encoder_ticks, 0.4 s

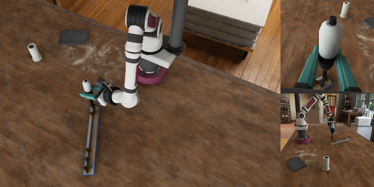R joints -16 37 120 -87 84 -47, 322 -122 912, -3 -88 -47, -100 3 0, 30. Camera 763 382 1848, -48 -27 -84, -49 87 -1
1870,2469,3414,1055,3003,1509,30

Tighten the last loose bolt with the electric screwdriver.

1865,2480,3411,1058,2998,1520,0
